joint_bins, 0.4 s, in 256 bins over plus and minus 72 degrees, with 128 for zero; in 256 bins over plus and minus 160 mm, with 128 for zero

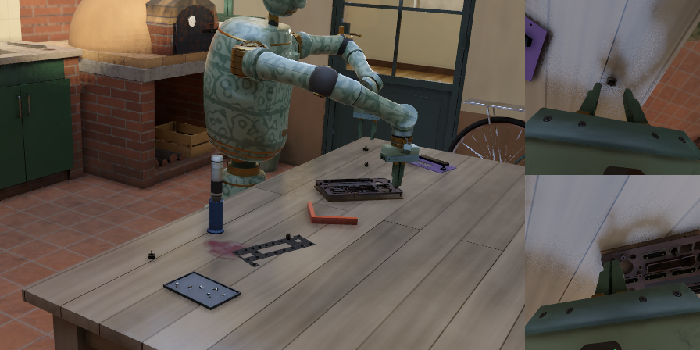R joints 98 28 -115 66 -102 78 -108, 602 -230 53, 0 0 -100, -85 -53 0, 2. L joints 103 63 -119 119 -125 79 -61, 413 300 61, 0 0 -100, -99 12 0, 40. Torso joints 277. Base. Camera 791 -2262 692, -29 91 -30, 95 31 5

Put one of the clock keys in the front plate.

126 128 128 127 128 127 129 9 128 128 128 128 128 128 128 93 128 128 128 128
